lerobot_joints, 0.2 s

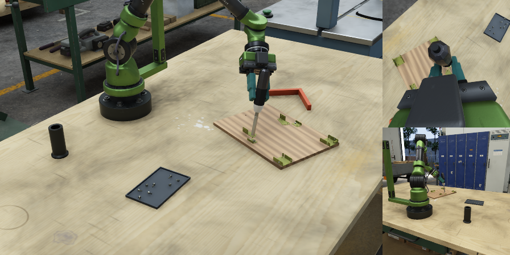R joints -27 26 2 106 -77 68 88, 451 70 901, 42 -58 -70, -70 -70 16, 28. Camera 1064 -1059 1503, -53 70 -48, 80 59 -2
{"j1.pos": -26.5, "j2.pos": 26.2, "j3.pos": 2.5, "j4.pos": 106.1, "j5.pos": -76.5, "j6.pos": 68.1, "j7.pos": 88.0, "grip.pos": 29}

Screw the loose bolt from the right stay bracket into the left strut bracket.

{"j1.pos": -25.8, "j2.pos": 26.7, "j3.pos": 1.7, "j4.pos": 103.7, "j5.pos": -73.1, "j6.pos": 70.9, "j7.pos": 94.3, "grip.pos": 0}
